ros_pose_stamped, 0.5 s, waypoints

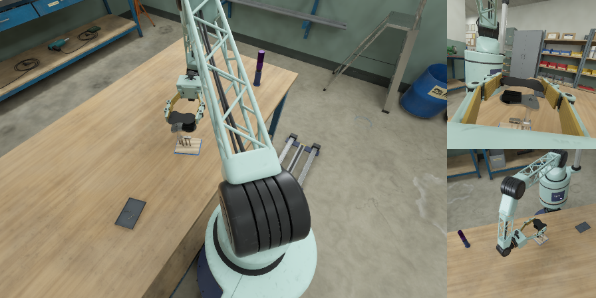R 493 -273 199, -46 89 0, 89 46 0, 113. Base. Camera 19 149 825, 31 -49 -81, -84 -54 0
pose: {position: {x: 0.4931, y: -0.2727, z: 0.1985}, orientation: {x: -0.367, y: -0.604, z: -0.368, w: 0.604}}
gripper: {position: 0.1132}
base: {forward: 0.0000, left: 0.0000, turn_left: 0.000}

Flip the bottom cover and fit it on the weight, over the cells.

pose: {position: {x: 0.4926, y: -0.2719, z: 0.1733}, orientation: {x: -0.367, y: -0.605, z: -0.368, w: 0.603}}
gripper: {position: 0.1041}
